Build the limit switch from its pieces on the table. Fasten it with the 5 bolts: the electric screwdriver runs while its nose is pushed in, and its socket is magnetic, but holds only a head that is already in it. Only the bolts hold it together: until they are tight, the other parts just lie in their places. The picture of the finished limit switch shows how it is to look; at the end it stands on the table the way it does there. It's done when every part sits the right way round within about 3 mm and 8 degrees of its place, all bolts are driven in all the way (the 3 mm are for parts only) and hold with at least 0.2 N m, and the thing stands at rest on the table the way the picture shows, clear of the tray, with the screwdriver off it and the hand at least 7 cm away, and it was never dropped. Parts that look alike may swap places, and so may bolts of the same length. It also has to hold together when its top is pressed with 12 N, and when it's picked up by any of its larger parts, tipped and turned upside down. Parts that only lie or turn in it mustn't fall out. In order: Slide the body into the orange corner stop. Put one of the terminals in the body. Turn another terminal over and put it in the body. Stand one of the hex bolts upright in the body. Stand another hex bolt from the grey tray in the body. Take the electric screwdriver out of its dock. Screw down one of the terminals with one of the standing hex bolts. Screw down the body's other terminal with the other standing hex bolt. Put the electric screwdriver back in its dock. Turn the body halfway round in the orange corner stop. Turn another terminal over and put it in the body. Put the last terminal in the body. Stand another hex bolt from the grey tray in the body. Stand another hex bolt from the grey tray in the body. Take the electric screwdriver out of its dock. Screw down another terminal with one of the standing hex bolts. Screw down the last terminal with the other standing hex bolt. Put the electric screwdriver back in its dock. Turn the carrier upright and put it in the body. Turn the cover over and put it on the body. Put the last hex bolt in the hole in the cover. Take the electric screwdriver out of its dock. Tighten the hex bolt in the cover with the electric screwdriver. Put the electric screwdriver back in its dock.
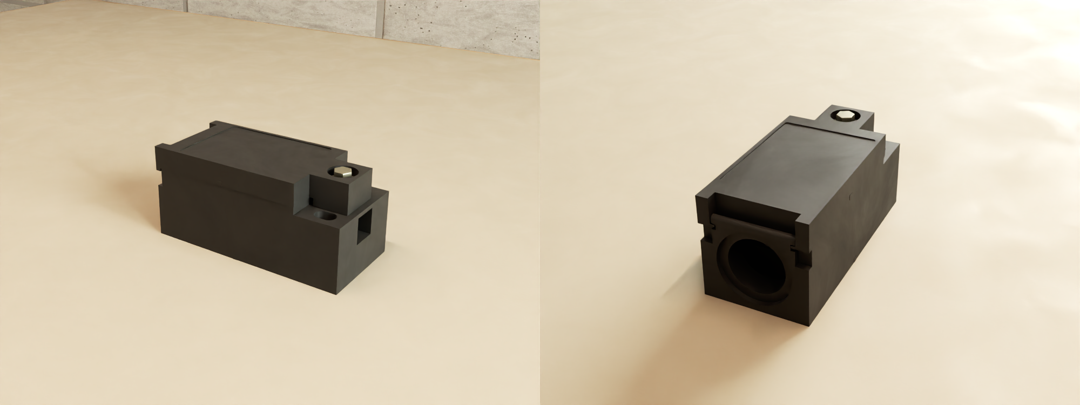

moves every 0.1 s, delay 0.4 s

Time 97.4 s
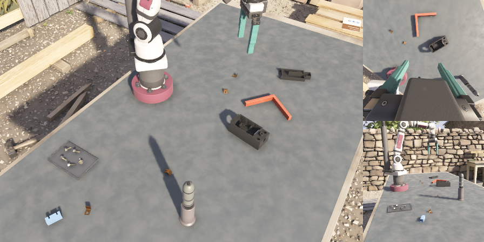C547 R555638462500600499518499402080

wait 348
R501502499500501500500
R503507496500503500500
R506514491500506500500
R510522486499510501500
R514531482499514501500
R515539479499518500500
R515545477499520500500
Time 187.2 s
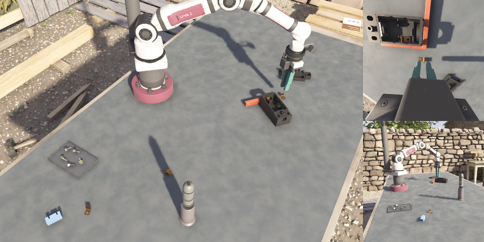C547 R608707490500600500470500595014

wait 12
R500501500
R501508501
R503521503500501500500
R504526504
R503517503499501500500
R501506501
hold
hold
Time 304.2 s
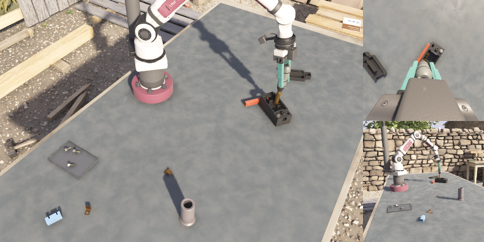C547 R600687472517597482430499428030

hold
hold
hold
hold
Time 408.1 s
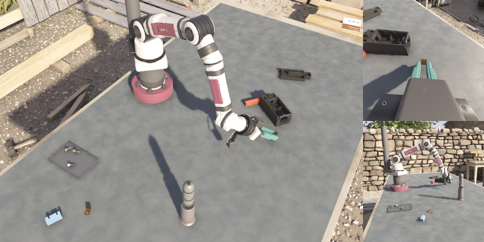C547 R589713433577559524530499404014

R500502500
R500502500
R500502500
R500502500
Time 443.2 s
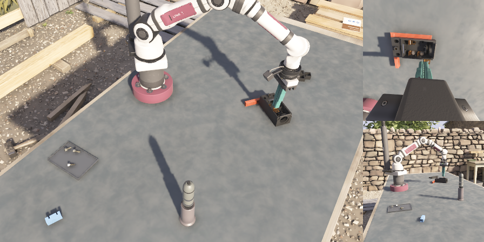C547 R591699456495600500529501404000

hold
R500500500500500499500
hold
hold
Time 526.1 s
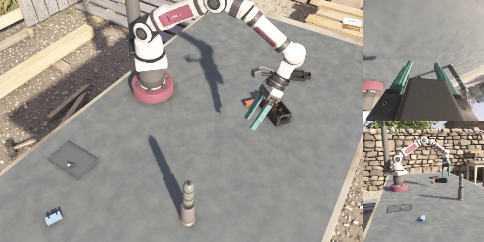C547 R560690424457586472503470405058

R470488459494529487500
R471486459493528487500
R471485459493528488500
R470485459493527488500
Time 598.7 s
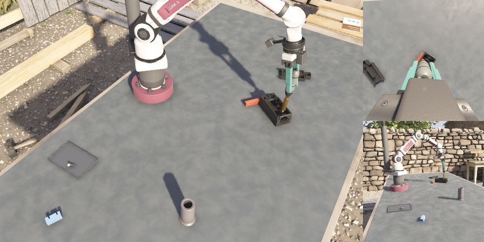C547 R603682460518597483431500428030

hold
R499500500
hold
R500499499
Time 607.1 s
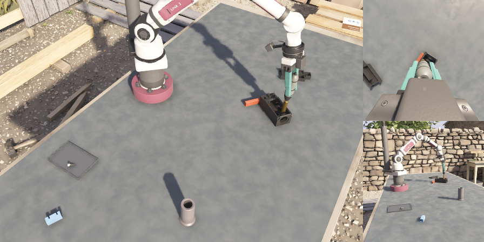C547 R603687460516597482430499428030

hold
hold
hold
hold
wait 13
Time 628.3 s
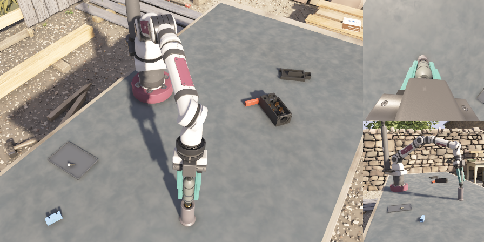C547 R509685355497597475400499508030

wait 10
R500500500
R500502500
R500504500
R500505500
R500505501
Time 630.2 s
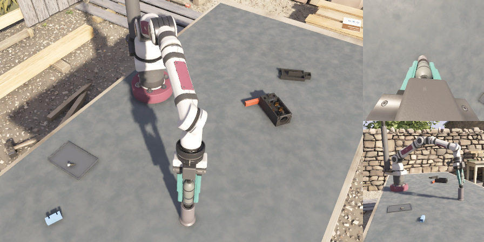C547 R509688355497597475400499509030

hold
hold
hold
hold
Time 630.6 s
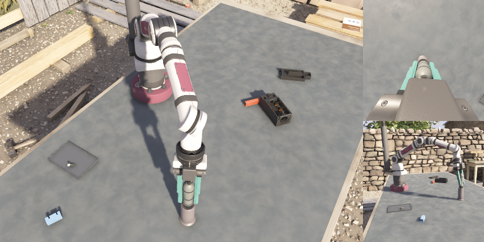C547 R509690355497597475400499508030

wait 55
R500500501501500500528
hold
hold
hold
hold
hold
hold
R500496500
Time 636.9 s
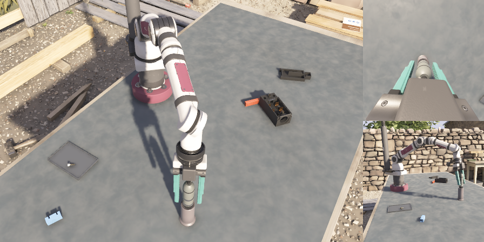C547 R509690355497597476400499509056

R500490502
R500482504
R500474505
R500468505500501499500
R499465504500502498500
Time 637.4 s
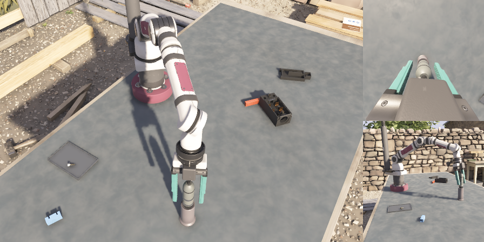C547 R509688355497597476400499508058

R493469499499506495500
R486476493499512491505
R475487486500519486500
R465496480500525482500
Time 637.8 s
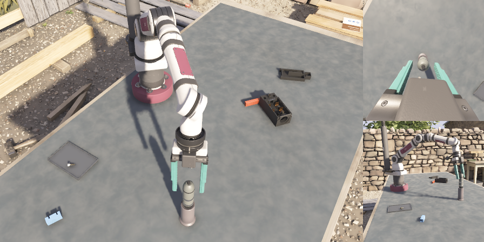C547 R509677357497597475400500509058

R457503480501528480500
R452506482502529479497
R450510488503530478500
R450513493504529479500
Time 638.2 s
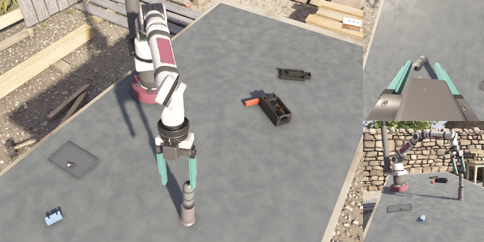C547 R501668353507596474406515530063

R450517497505529480500
R451518500506528480500
R452520504506528480500
R453521507506527480500
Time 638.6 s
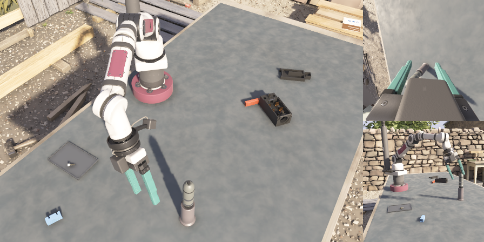C547 R481672347526592471436539566060

R453523509507527480500
R453524510507527480500
R453526511506526481500
R454527512506526482500
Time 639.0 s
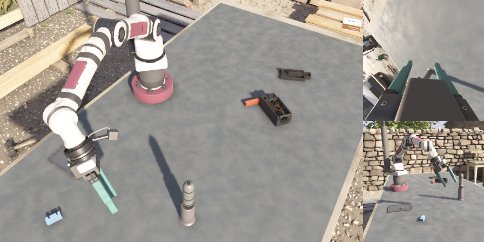C547 R463679348538586466476545586060

R454527513506525482500
R455526514505525482500
R455528514504524483500
R455530514503523484500
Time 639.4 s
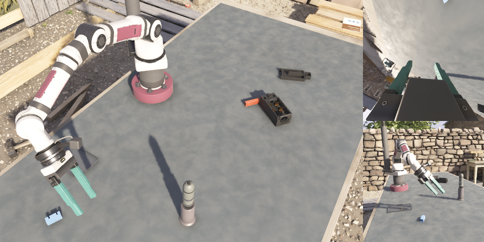C547 R440690353548576455529534589060

R460528513503521486500
R466525511502518488500
R475519508501513492500
R484513506501509495500
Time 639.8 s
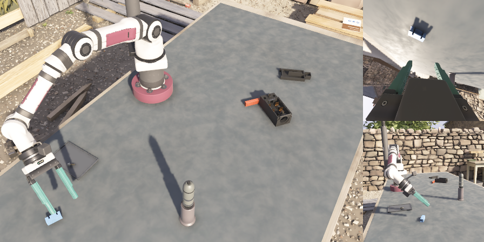C547 R421702359549566443566515574060

R492507503
R497502501500502499500
hold
hold
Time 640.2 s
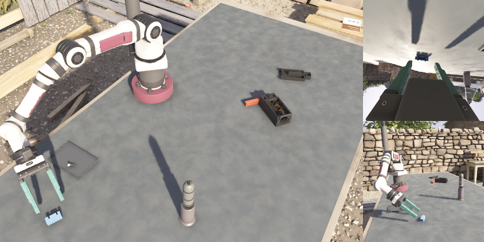C547 R409711363545560434582502558060

hold
R500500500
hold
hold
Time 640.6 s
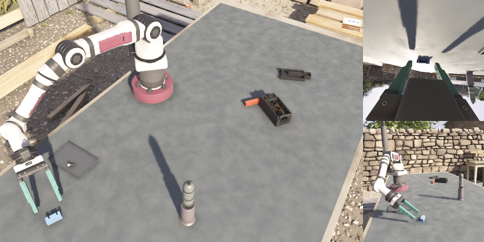C547 R407713364544559432584500554060

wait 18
R502502496
R507507487
R512511479501501500500
R511510481
R506505490
hold
R500500499
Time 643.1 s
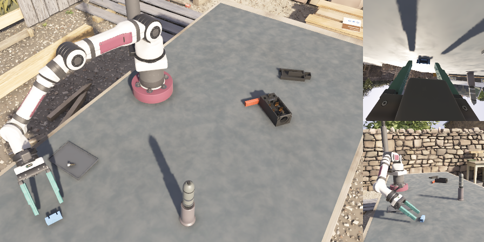C547 R408714361544559433584500554060

hold
hold
hold
hold
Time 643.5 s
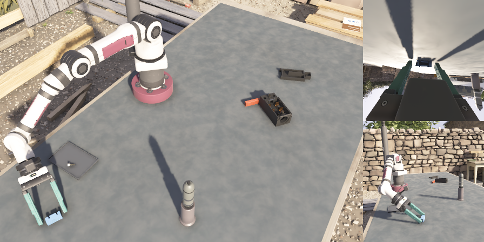C547 R411716356543560433584499553060

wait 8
R500500500500500500460
R500500500500500500460
R500500500500500500460
R500500500500500500460
R500500500500500500460
R500500500500500500490
R500499500500500500490
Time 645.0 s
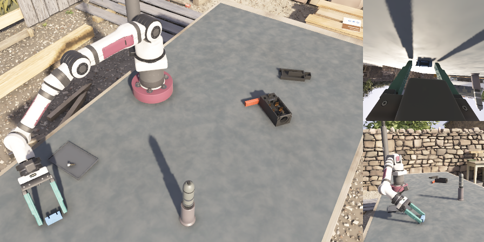C547 R411716356543560433585499553056

R501497500500500500490
R502494500
R509490500501499500500
R518487500503497499500
R531489501505494498500
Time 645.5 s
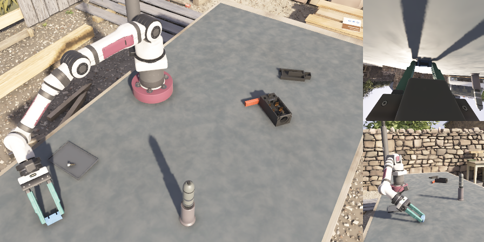C547 R411716356543560433585499553042

R542492501507491497500
R551494502508489497500
R556495504509488498500
R558495507510488498500
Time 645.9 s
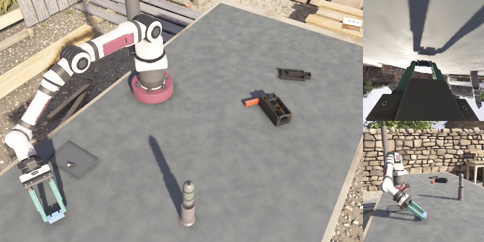C547 R415712356544561434584498554042

R558495510510487499500
R557496512510487499500
R557497514510487500500
R556496516510487501500
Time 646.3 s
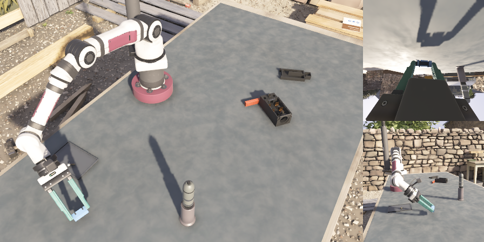C547 R435710357554566448575489565042

R555495518510487502500
R554496521510486502500
R554497523511486503500
R553499525511486504500
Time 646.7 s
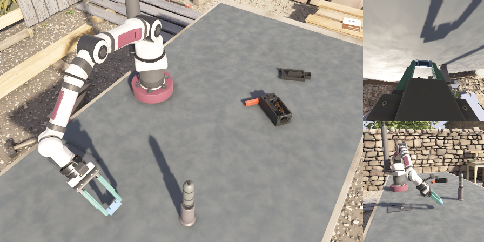C547 R459708362562572467563479575042

R551499527510486505500
R549499531510486506500
R547499534510485507500
R545500537510485508500
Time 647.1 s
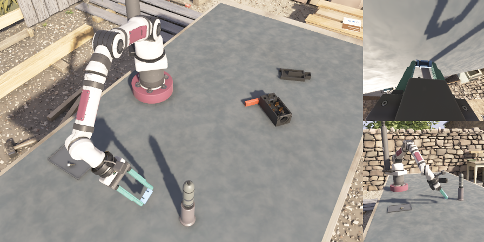C547 R482706370563577490549470582042

R543499537509485510500
R541501538509485511500
R540502538508484512500
R537503540507484514500
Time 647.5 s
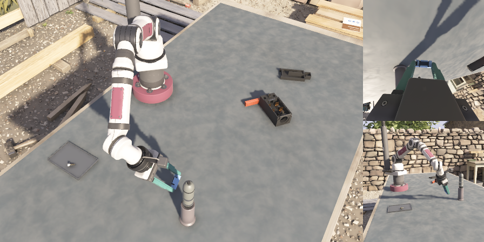C547 R503706383555583513536463586042

R534502540505484515500
R530502539503484516500
R526503537502484516500
R523504535500485516500
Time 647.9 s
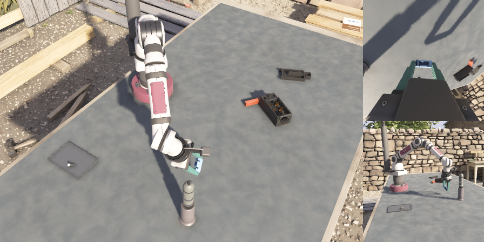C547 R520706398536587533523457587042

R521504534499485516500
R521504532497485516500
R521504530495486515500
R522503527492486515500
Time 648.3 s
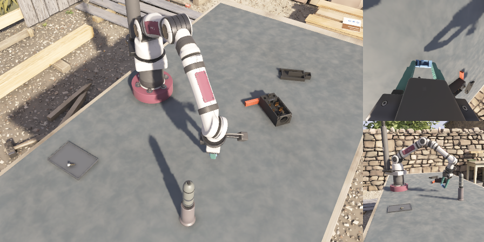C547 R533707415506590542512457590042

R523503524491486514500
R523504523490487512500
R524505523488487511500
R526505523487487509500
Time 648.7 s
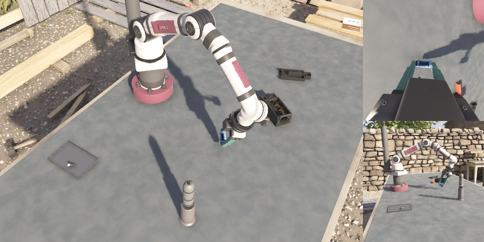C547 R542709428476590536502463593042

R528506523486487507500
R527506521487488505500
R524506517488490504500
R518505513491493502500
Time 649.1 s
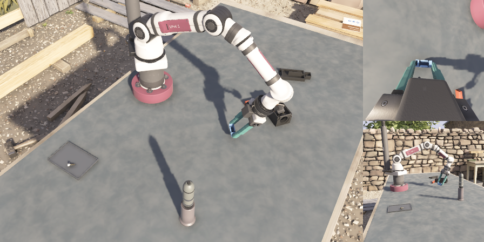C547 R552711438453587515489478597042

R512504509494496500500
R506502504
R502501501500499500500
hold
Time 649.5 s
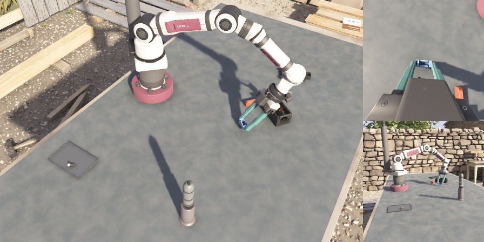C547 R563713447444582489473495596042

hold
hold
hold
hold
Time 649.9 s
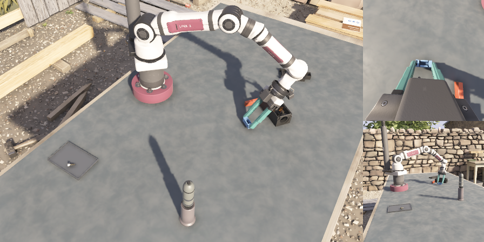C547 R567714449445581482469500595042

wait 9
R500501500499500500500
R501503499498501501500
R501504499498501502500
R501504499
R500504500
R500503500
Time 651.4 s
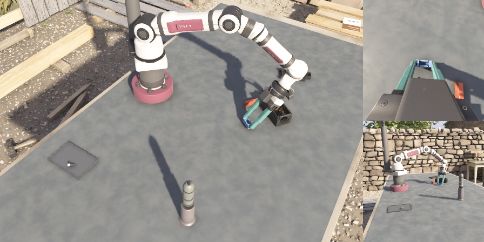C547 R567714449444581482469500595042

R500502500
R500502500
R500502500
R500502500
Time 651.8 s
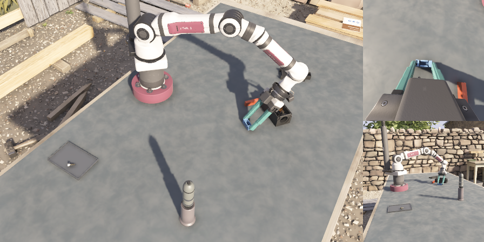C547 R567716449443580481470501595042

R500503500
R500500500
hold
hold
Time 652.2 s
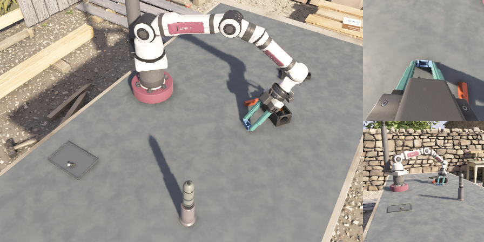C547 R567716449443580481470501595042

hold
hold
hold
hold
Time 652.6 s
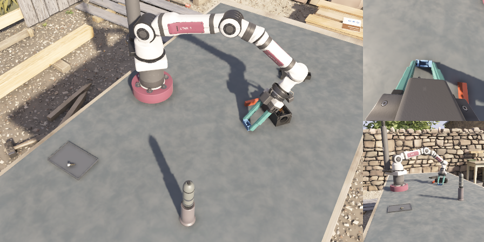C547 R567716449443580481470501595042

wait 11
R500500500500500500518
hold
hold
hold
hold
hold
hold
R501498500
R503494501
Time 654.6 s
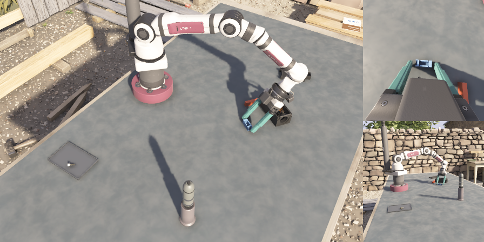C547 R567716449443580481470501595060

R505490501502497500500
R506487500506493500500
R505486499511486498500
R505487497517479497472
R503491497522472495500
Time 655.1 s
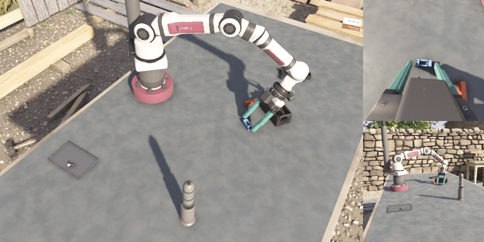C547 R568715449443580481469501595060

R500494496525466493500
R499496497524462490500
R500497499523460488500
R499497500520459486500
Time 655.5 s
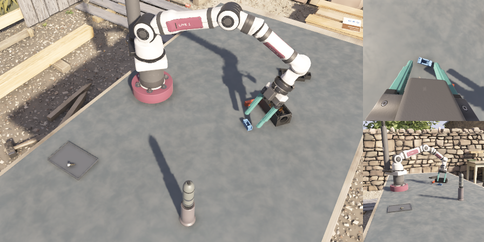C547 R570709448450585484447484583050

R497496501517459484500
R496496501512462484500
R496497500507467486500
R496498499503476489500
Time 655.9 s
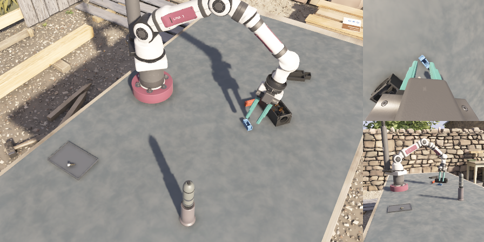C547 R570708447471595493409475533032

R496498500501484493500
R497499500501491497500
hold
R500500500500500500500
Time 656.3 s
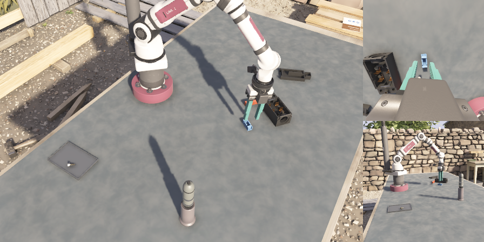C547 R568707447495600498402495480032

hold
hold
hold
hold
